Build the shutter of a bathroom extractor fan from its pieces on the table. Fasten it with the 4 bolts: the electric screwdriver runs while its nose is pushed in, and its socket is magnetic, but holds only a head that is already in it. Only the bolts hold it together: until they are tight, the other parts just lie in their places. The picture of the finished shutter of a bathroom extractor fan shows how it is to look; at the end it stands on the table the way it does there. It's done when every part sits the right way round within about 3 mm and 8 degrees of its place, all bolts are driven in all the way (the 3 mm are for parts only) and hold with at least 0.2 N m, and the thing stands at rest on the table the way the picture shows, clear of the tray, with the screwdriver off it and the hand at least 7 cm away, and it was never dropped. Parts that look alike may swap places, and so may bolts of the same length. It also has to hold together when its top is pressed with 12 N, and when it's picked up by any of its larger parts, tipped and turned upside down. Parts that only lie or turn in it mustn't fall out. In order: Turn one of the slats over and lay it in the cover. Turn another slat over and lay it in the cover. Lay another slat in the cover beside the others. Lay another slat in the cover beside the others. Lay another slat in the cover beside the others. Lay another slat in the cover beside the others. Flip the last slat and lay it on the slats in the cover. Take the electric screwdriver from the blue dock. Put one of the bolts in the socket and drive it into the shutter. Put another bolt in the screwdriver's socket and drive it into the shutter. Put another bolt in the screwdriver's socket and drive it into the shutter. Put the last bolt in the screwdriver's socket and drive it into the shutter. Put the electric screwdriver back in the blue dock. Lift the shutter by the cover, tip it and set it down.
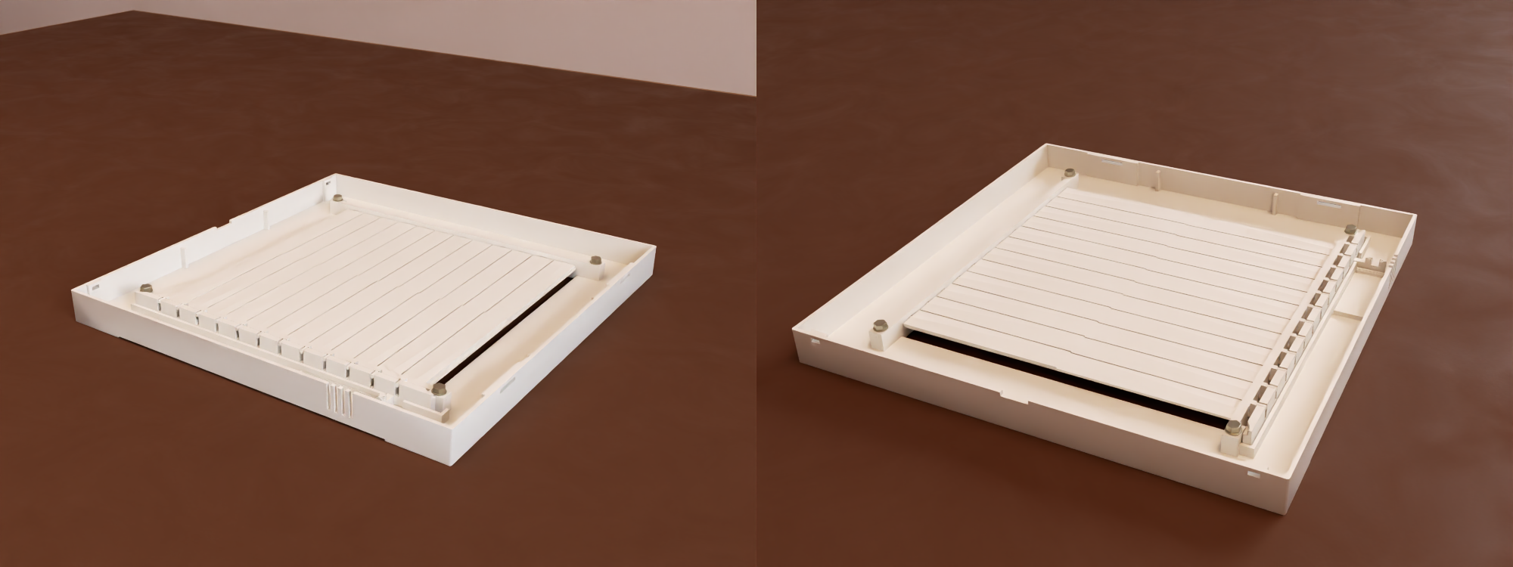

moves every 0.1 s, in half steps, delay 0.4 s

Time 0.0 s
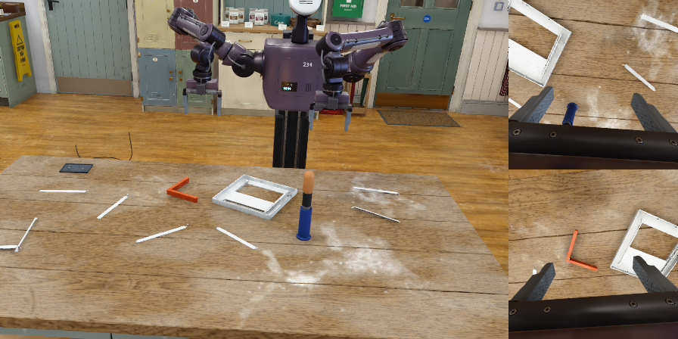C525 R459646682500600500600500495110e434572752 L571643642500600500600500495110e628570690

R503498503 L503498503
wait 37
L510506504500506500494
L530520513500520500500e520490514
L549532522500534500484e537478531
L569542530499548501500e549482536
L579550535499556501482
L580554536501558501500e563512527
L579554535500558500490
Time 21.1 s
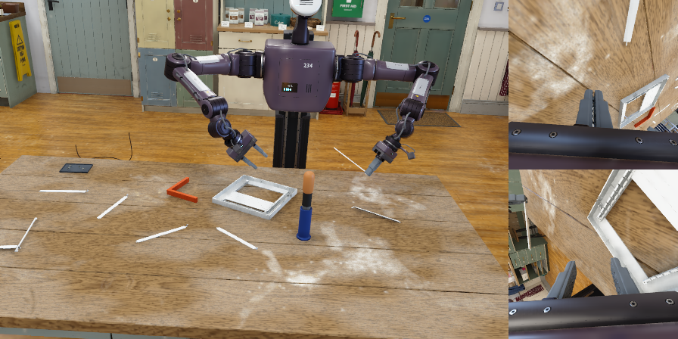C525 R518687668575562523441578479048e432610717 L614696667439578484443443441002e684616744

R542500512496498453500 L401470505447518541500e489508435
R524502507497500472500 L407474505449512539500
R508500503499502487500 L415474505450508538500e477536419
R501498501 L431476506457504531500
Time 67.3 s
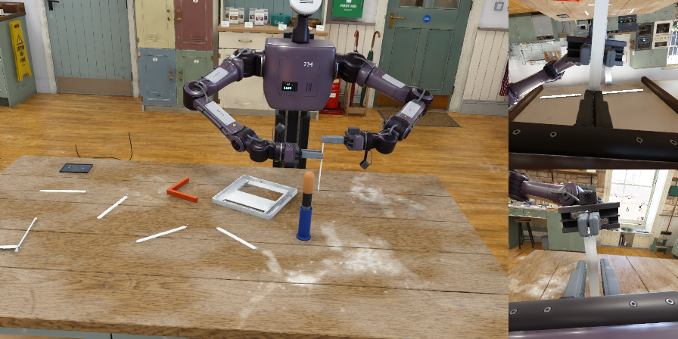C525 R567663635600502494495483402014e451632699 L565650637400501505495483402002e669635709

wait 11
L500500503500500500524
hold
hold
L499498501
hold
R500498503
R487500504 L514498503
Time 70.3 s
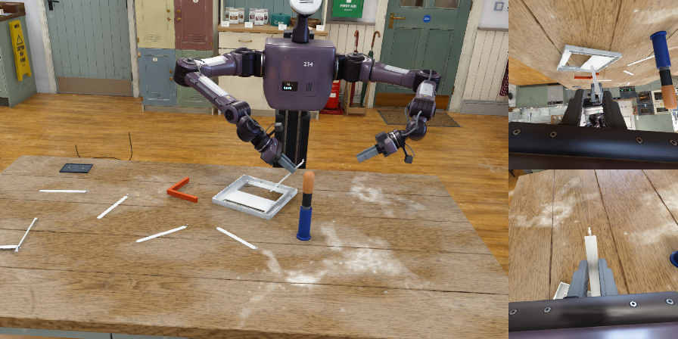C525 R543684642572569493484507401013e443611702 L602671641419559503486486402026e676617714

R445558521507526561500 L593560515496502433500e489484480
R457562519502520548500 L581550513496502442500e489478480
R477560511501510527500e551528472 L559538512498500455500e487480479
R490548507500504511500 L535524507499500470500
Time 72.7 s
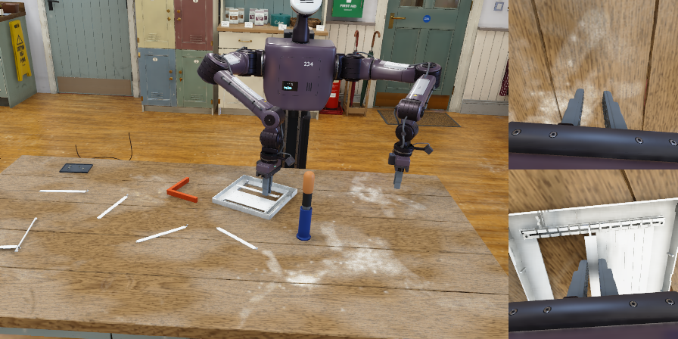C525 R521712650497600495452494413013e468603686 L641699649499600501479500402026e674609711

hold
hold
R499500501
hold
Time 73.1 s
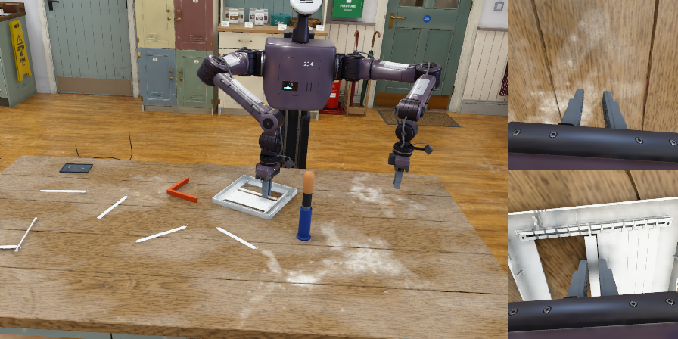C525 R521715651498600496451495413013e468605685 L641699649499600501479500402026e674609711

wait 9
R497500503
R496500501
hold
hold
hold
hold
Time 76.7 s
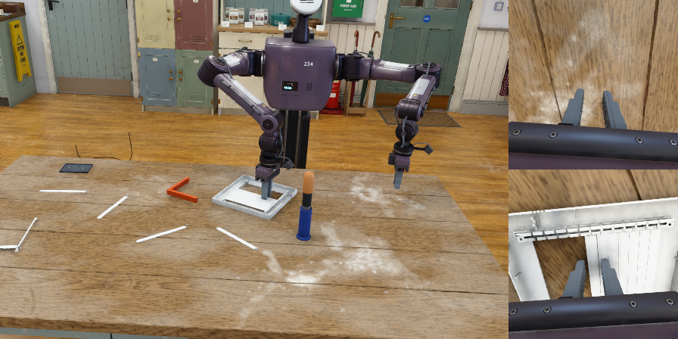C525 R521715650498600496451495413021e468605685 L641699649499600501479500402026e674609711

R494500494504500499500
R496502496504500499500
R496502499
R497504500501500499500
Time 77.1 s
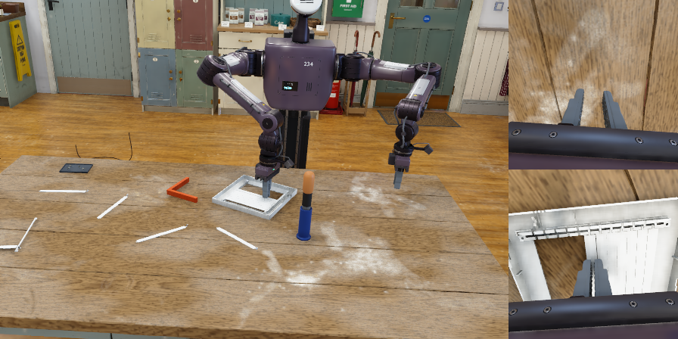C525 R521714650498600497451496413003e468605686 L641699649499600501479500402026e674609711

R499506501
R500504503
R503502500
R504502499
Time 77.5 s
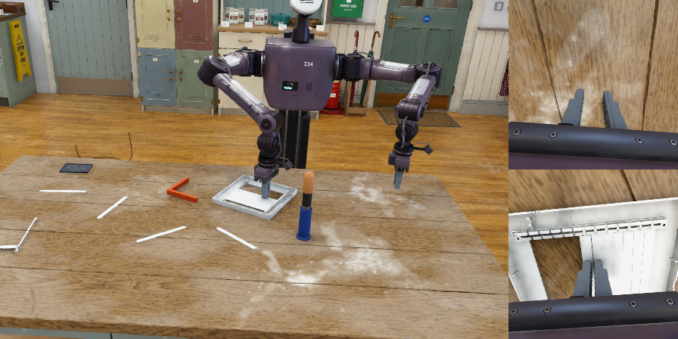C525 R520715649499600499451499413003e468605685 L641699649499600501479500402026e674609711

R504502499
R506502497
R504498499
R503494500
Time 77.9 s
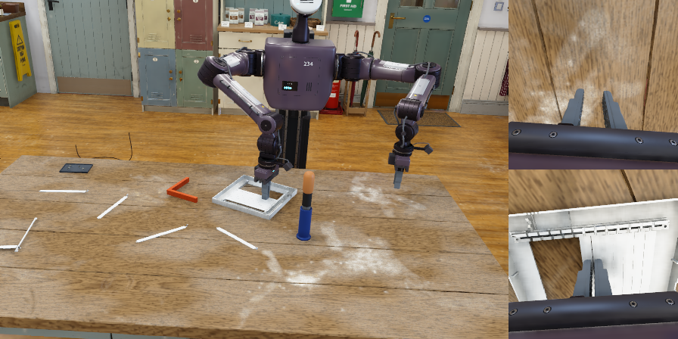C525 R520715649499600500451499413003e469606685 L641699649499600500479500402026e674609711

R500490500
R499488501
hold
hold
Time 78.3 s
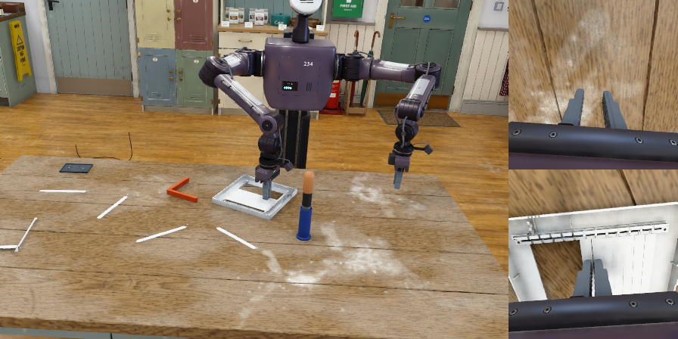C525 R521715648499600500451500413003e469606685 L641699649499600501479500402026e674609711

R499498501
hold
hold
hold
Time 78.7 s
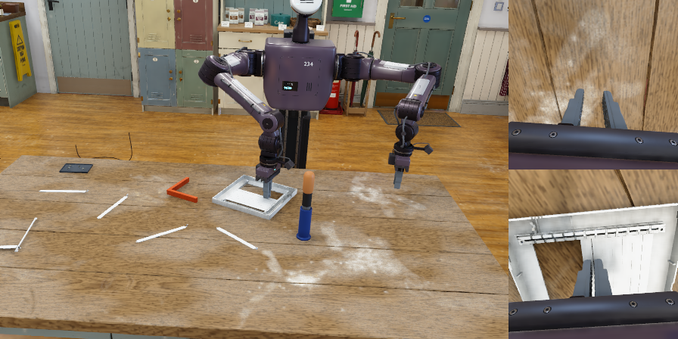C525 R521713648500600500451499413003e469605685 L641699649499600500479500402026e674609711

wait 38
R497494503
R497476503
R500456506
R506444514
R507446524
R508458528
R507472527
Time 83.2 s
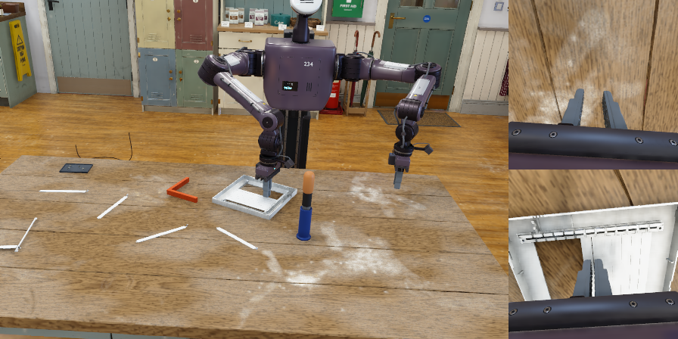C525 R521711648499600500451499413003e468604685 L641699649499600501479500402026e674609711

R503488517
R500496506
hold
hold
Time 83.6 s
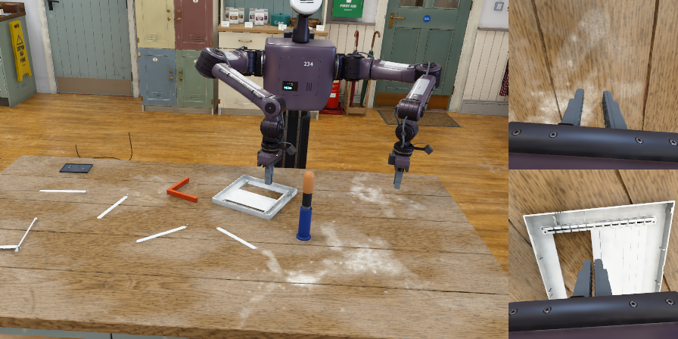C525 R523700652500600499451499413003e466598688 L641699649499600500479500402026e674609711

hold
hold
B502496503
B507488511
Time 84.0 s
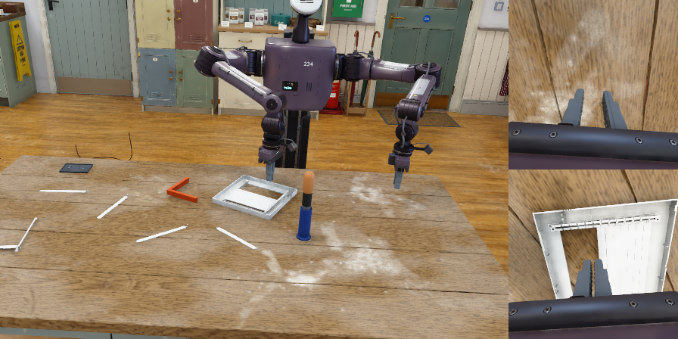C525 R523699654500600499451499413003e465597688 L641699649499600501479500402026e674609711

R496500501501500499500 B513477521
B519466529
B525458536
R494500500500500500500 B529452542
B531449546
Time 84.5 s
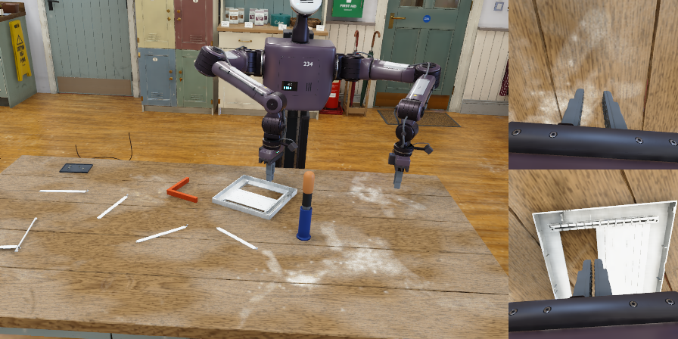C525 R523698653499600499453499412003e464597686 L641699649499600500480500402026e673609712

R503498503 B532447548
B531448547
B529451544
B526457539
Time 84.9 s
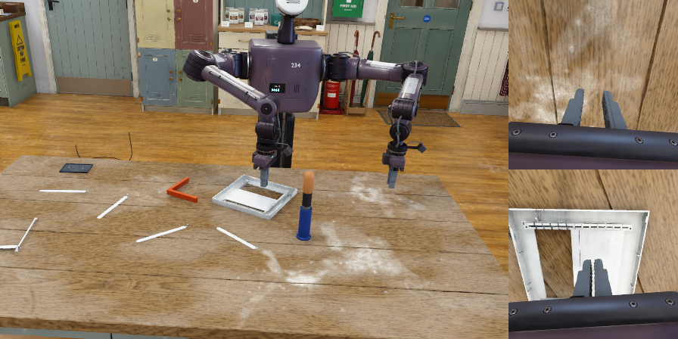C525 R517699640500600500462500407003e455597666 L634698649499600500491500400026e660609714

B521464533
B516472525
B510483516
B504493506
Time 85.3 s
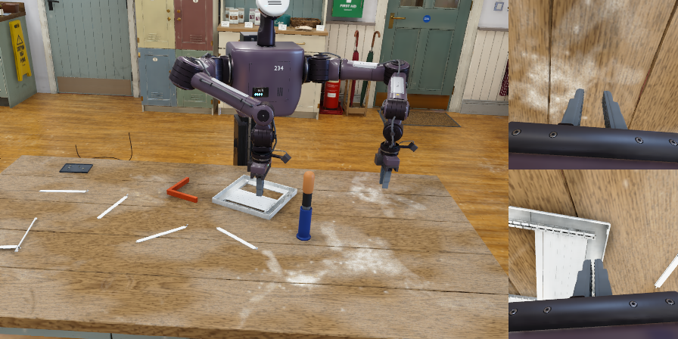C525 R513699623500600500476500403003e448597640 L628699648499600500505500400026e643609718

hold
hold
hold
hold
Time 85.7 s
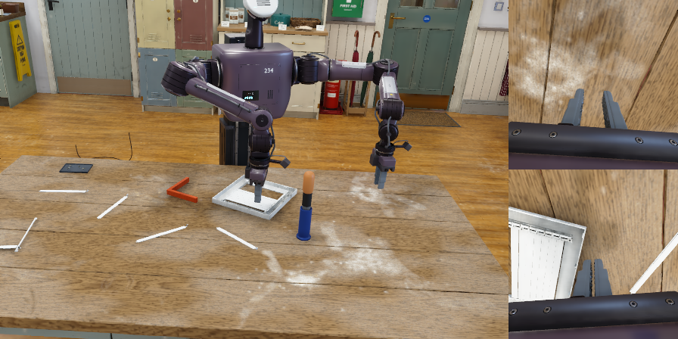C525 R512699612500600500484500401003e446597625 L624699647500600500513501401026e634609718

hold
hold
hold
hold
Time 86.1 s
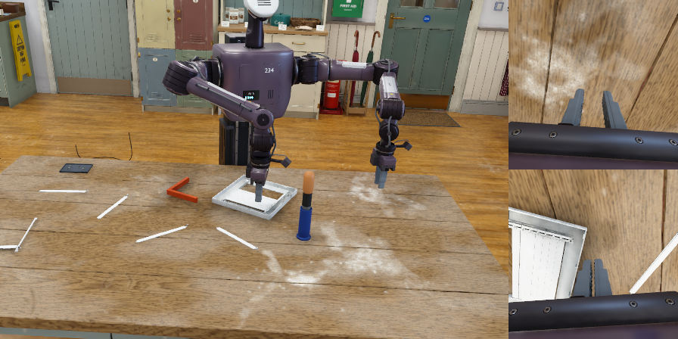C525 R512698613499600500484500401003e446597625 L625699648499600500514500401026e634609718

hold
hold
hold
R497500500500504500506
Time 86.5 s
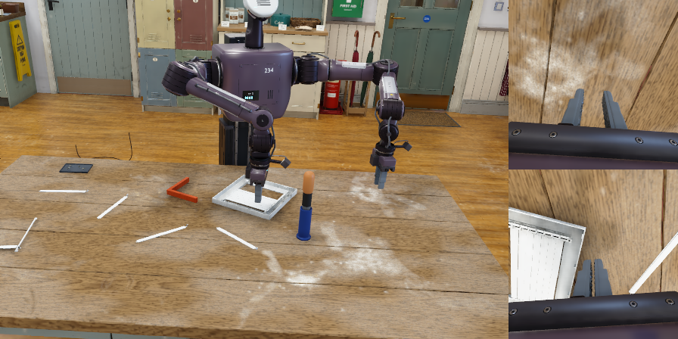C525 R512699613500600500484500401003e446597625 L624699648499600500513500401026e634609718

R490500496500528500500
R485502490500556500500
R480504486500570500500
R479506487500574500504
R479506487500576500500
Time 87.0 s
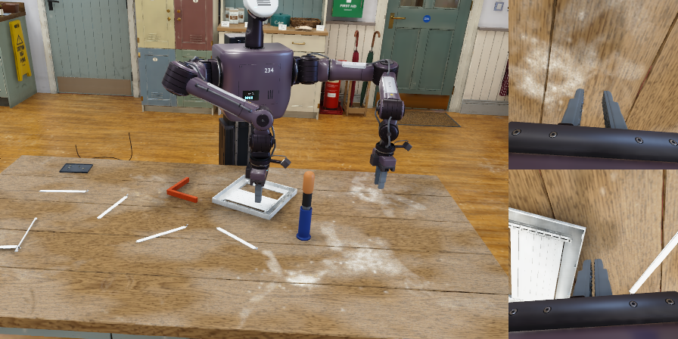C525 R512699613499600500483500401003e446597624 L624699648499600500513500401026e634609718

R480506486499576501500
R480504486499576501500
R479504487500576500504e487512501
R480506486499576499500e490504501
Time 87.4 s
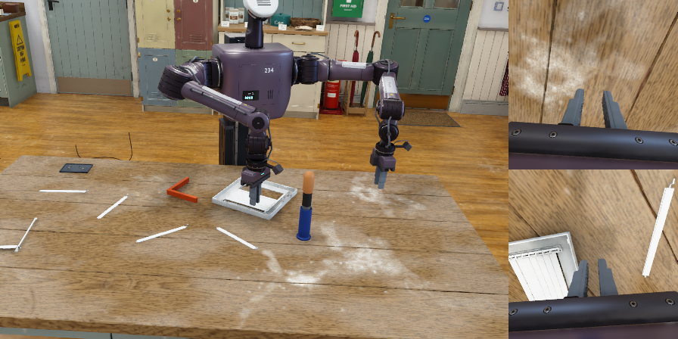C525 R508700610500600500438500422013e442601624 L624699648499600500513500401026e634609718

R480506486500578500500e496496501
R480504486500576500500
R480504486499576501505
R480504486500576500500
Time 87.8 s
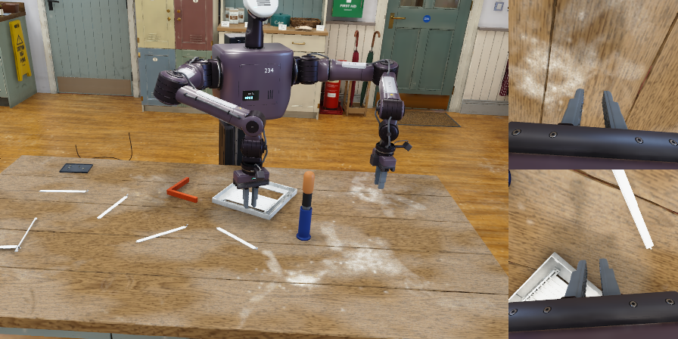C525 R504701606499600500405499470017e438605625 L624699648499600500513500401026e634609718

R479506487500576500500e494502500
R480504486500576500500e499492501 Le499498493
R480506486500576500504
R479506487500576500500
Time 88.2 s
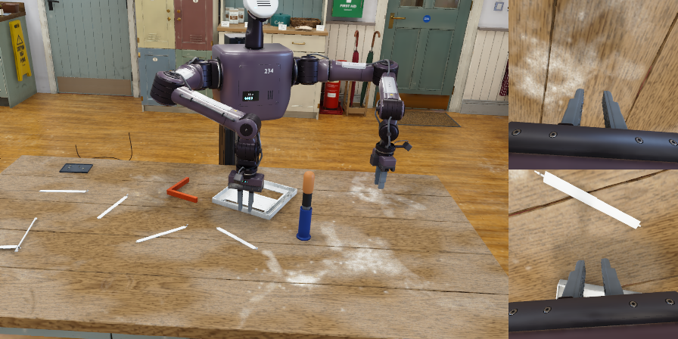C525 R500702603499600500404499528022e436606625 L624699648499600500513500401026e634610718

R480502486499576501500
R479506487499578501500e496506501
R479504487500576500506e497494500 Le499500493
R480502486500576500500
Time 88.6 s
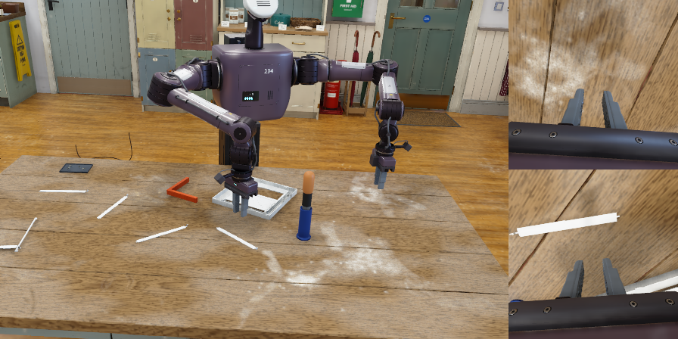C525 R496704599499600501436499577026e433607626 L624699648499600500513501401026e634610718

R482504484499576499500
R480508489500576500500e493514501
R480504486500576500500
R483502486500566500500
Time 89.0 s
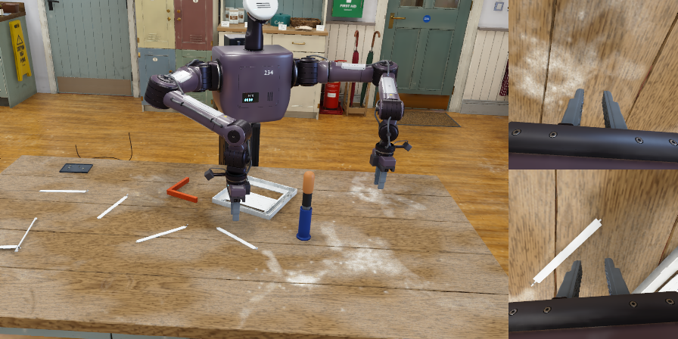C525 R492705596499600500490499600032e431609626 L624699648499600500513500401026e634610718

R486502491500552500500e500502500
R490502496500530500500 Le499494490
R497500500500510500500e504498499
Le497494491
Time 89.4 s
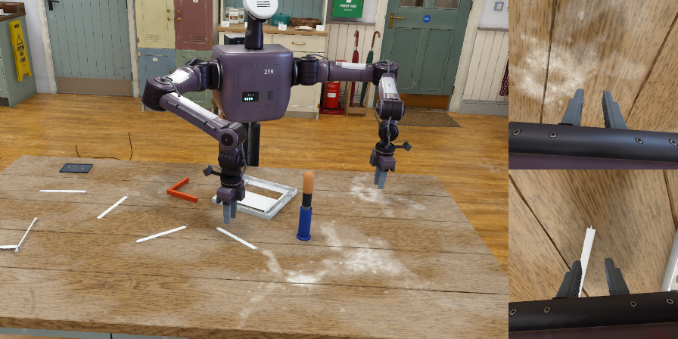C525 R488706592499600500548500588032e429611627 L624699648499600500513500401026e634610718

R497500503
hold
hold
hold
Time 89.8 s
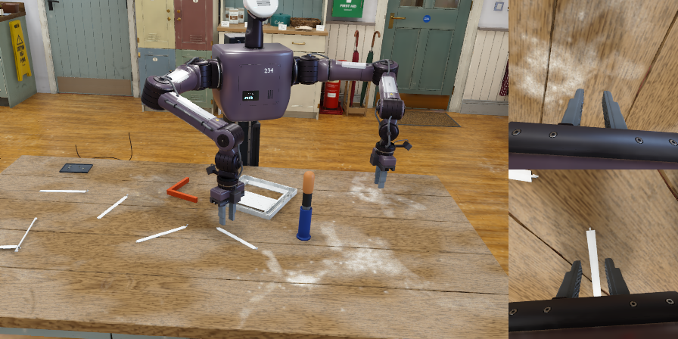C525 R487707591500600500569500573032e428610627 L624698648499600500513500401026e634610718

hold
hold
hold
hold
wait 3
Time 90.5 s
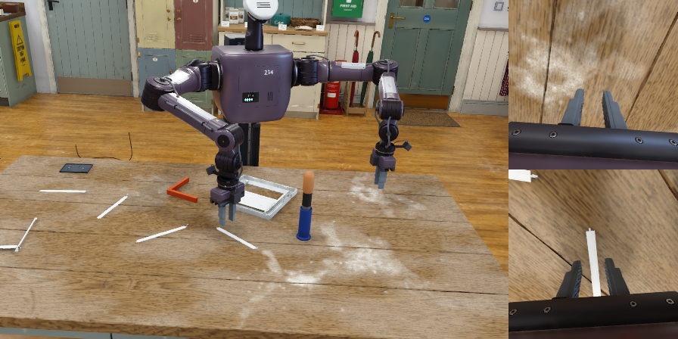C525 R487707591499600501568500573032e428611627 L624699648499600500513500401026e634609718

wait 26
R499502501499500499492
R499518501
R497534500500498500500
R497536500
R499528499499498499496
R497522500
R496514501
R497512503
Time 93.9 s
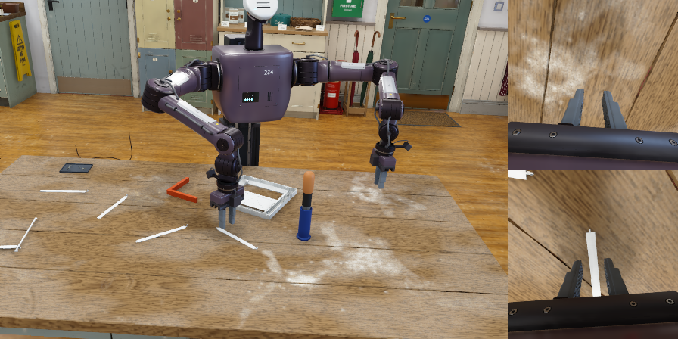C525 R486711591500600500568500574024e429613627 L624699648499600500513500401026e634609718

R499510501
R500506503
R499502501500500500492
hold
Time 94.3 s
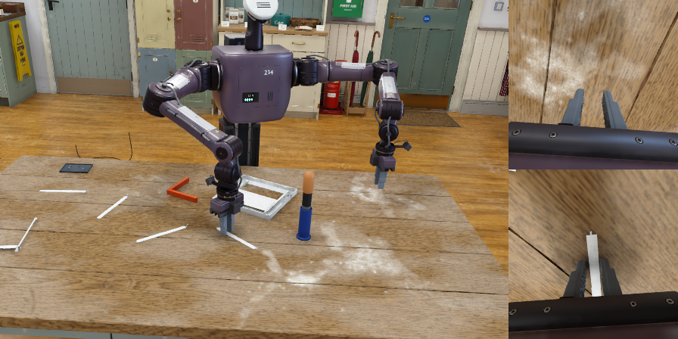C525 R486716590500600500567500574020e429616627 L624699648499600500513500401026e634609718

hold
hold
hold
R499502501500500500495
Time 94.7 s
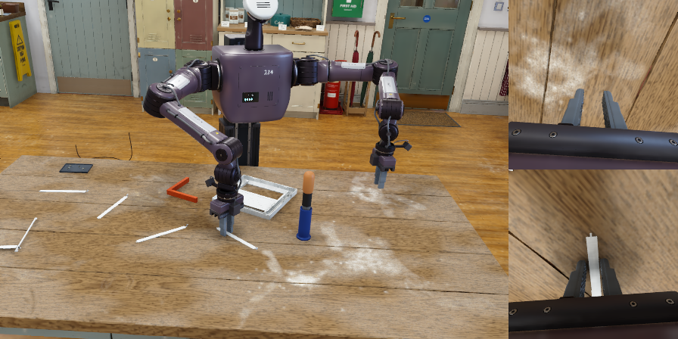C525 R486718590500600500567500574020e430616626 L624699648499600500513500401026e634609718

hold
R499502501499500501495
hold
hold
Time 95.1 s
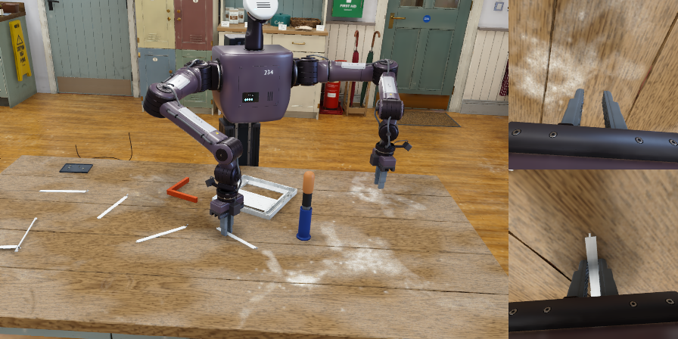C525 R486718590500600500567500574013e430616626 L624699648499600500513500401026e634609718

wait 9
R499482501
R497452503
R503434520
R511438545500496500500e486464506
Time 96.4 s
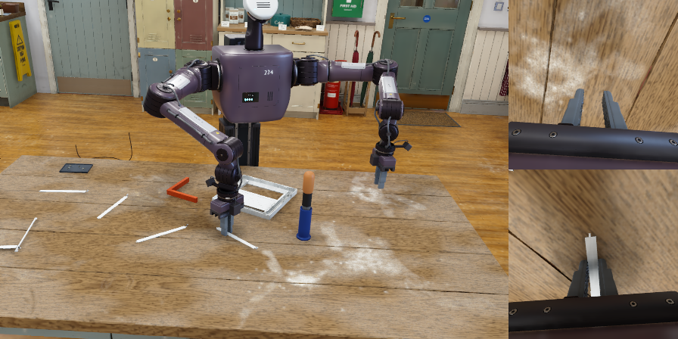C525 R486718590499600500567501574013e430616626 L624699648499600500513500401026e634609718

R516458571500494500500e493460504
R520480589500492500500
R523496598499492501500e503492500
R523502601499492501500
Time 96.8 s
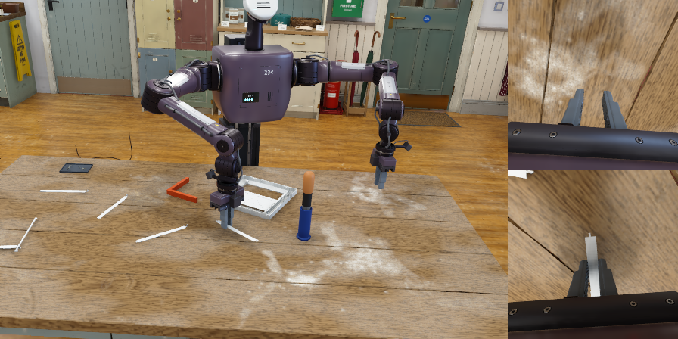C525 R487709592500600499567501574013e427613627 L624699648499600500513500401026e634609718

R523498601499490501500
R523496601500490500500
R526498601500492500500e541488488
R527500602500492503500e560478484
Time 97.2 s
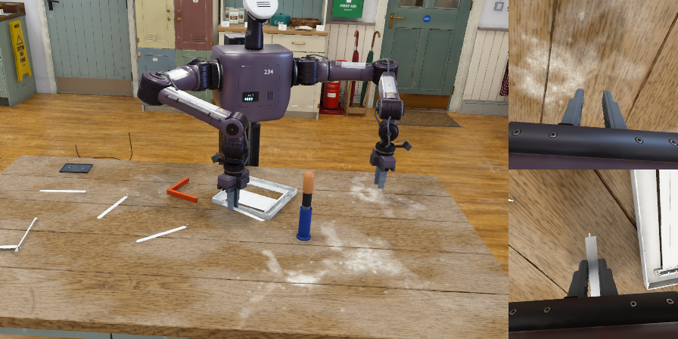C525 R491704610499600498563502578013e425607628 L624699648499600500513500401026e634609718

R526500601499490501500
R525498602500490500500
R523502598500492500500e578508488
R522512591499494501500e595496494
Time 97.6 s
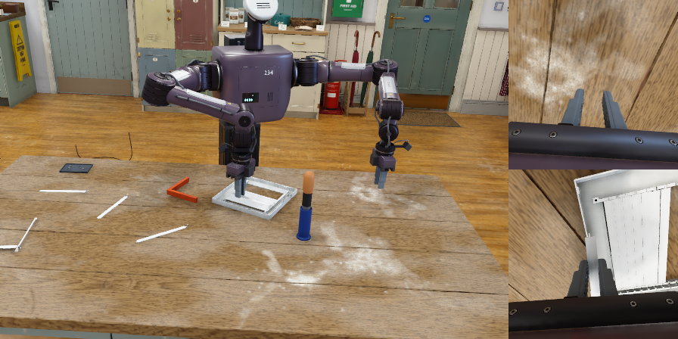C525 R497703632499600496557504582013e431606627 L624699648499600500513500401026e634609718

R515528567500494500500e582496498 Le499500493
R507542535
R500534511
R494516503500500500500
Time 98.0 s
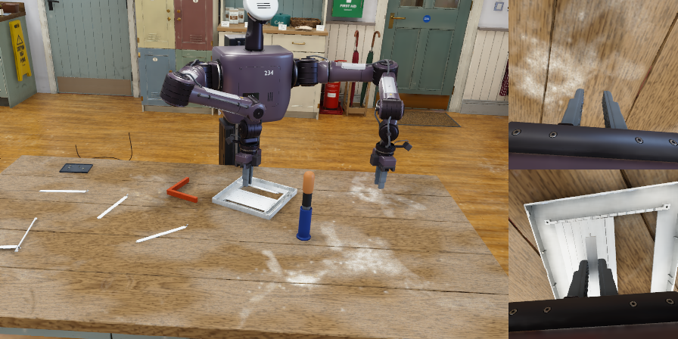C525 R503703654498600495551505586013e447606623 L624699648499600500513500401026e634609718

hold
hold
hold
R500500500
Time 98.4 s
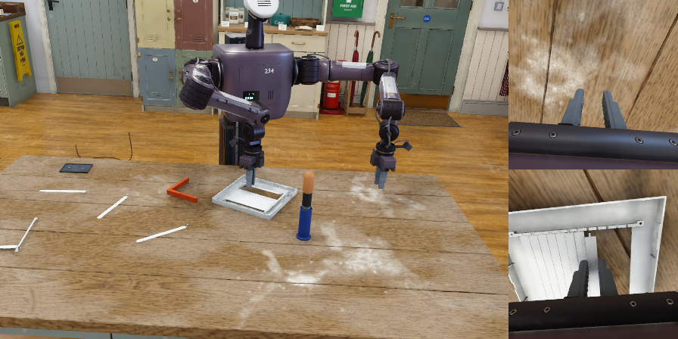C525 R506711664498600495549505587013e459609623 L624699648499600500513500401026e634609718

hold
hold
hold
R497498503
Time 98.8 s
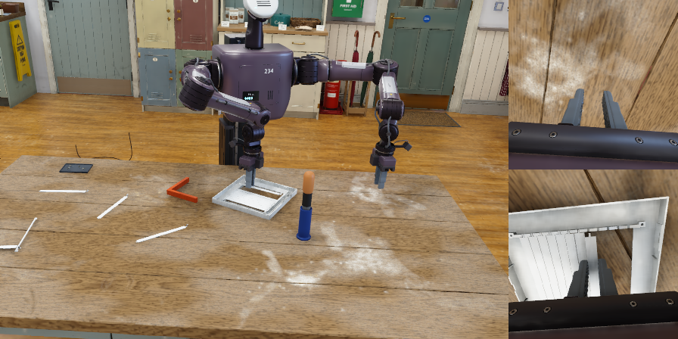C525 R506711664498600495549506587013e459609623 L624699648499600500513500401026e634609718

hold
hold
hold
hold
R497502500
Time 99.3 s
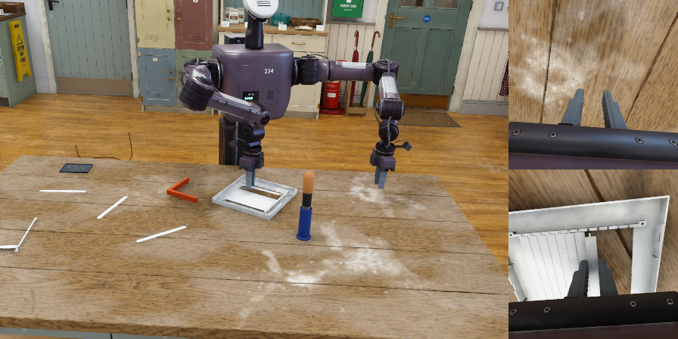C525 R506711664498600495549506587013e459609623 L624699648499600500513500401026e634609718

R496508501
R494512503501498501500
R494512500
R494512500
R496510501
R497508503
